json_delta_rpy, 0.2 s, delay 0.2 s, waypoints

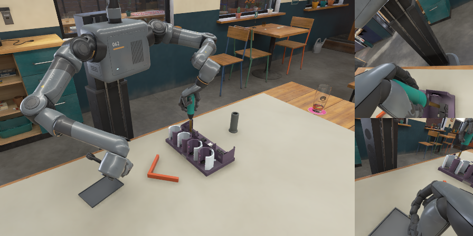R 376 -328 39, -42 -14 -90, -25 97 -3, 0, tips 18 38 107, 24 50 109, 6 44 68, -13 41 60. L 407 121 170, 13 -1 -99, 86 50 11, 28, tips 17 -26 123, 26 -70 124, 6 -70 124, -14 -43 56. Base. Camera 1042 -695 731, -57 64 -51, 75 66 -1

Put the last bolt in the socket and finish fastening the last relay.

{"right": {"position": {"x": 52.1, "y": 17.6, "z": 15.2}, "rotation": {"roll": -8.9, "pitch": 6.4, "yaw": -19.5}, "thumb": {"thumb_x": 1.0, "thumb_y": 2.6, "thumb_z": -1.1}, "index": {"index_x": 0.0, "index_y": -2.6, "index_z": -2.0}, "middle": {"middle_x": 0.0, "middle_y": 0.0, "middle_z": 0.5}, "ring": {"ring_x": 0.1, "ring_y": 0.0, "ring_z": -0.1}}, "left": {"position": {"x": 0.1, "y": -0.1, "z": -4.6}, "rotation": {"roll": 0.2, "pitch": 0.1, "yaw": 0.9}, "grip": 0.14, "thumb": {"thumb_x": 2.5, "thumb_y": -25.8, "thumb_z": -8.0}, "index": {"index_x": 1.0, "index_y": 13.0, "index_z": -2.9}, "middle": {"middle_x": -1.0, "middle_y": 11.9, "middle_z": -3.7}, "ring": {"ring_x": 0.2, "ring_y": 0.7, "ring_z": 0.7}}, "base": {"forward": 0.0, "left": -0.1, "turn_left": 0.0}}
